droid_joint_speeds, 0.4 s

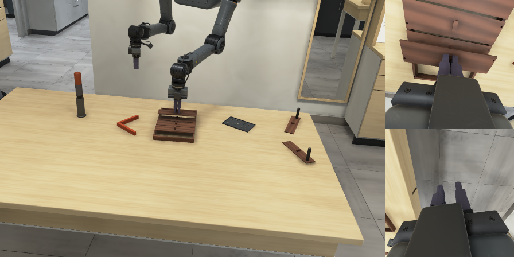R joints -17 3 -8 117 4 -100 50, 330 -211 132, 0 0 -100, -71 -71 0, 25. L joints 21 -1 1 65 14 -87 17, 548 267 73, 0 0 -100, 53 -85 0, 7. Torso joints 556. Base. Camera 1915 1254 893, -74 -48 -48, -57 82 6

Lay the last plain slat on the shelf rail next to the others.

[0.00, 0.00, 0.00, 0.00, 0.00, 0.00, 0.00, 0.74, 0.00, 0.00, 0.01, -0.02, 0.00, 0.02, 0.00, 1.00, 0.000, 0.000, 0.000, 0.000]
